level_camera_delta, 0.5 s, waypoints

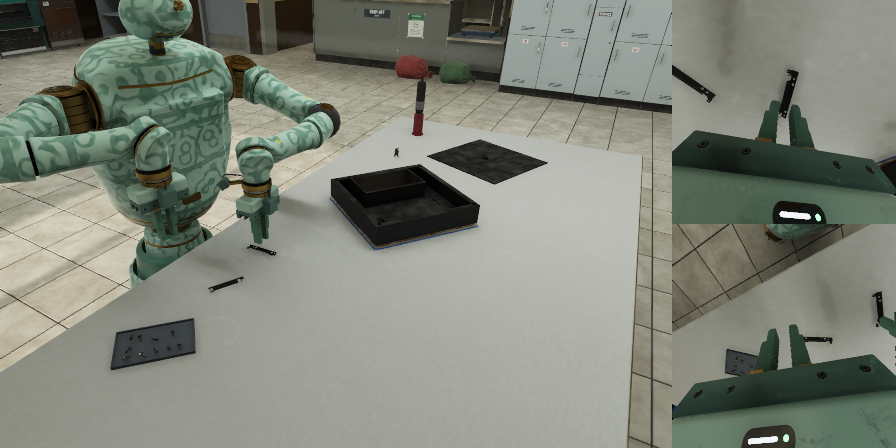R -367 520 867, 0 100 0, 68 0 73, 16. L -185 599 978, -1 100 0, 47 0 88, 16. Base. Camera 1407, 0 50 87, 100 0 0

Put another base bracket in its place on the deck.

R500500500 L505536497500500500500 B500500500
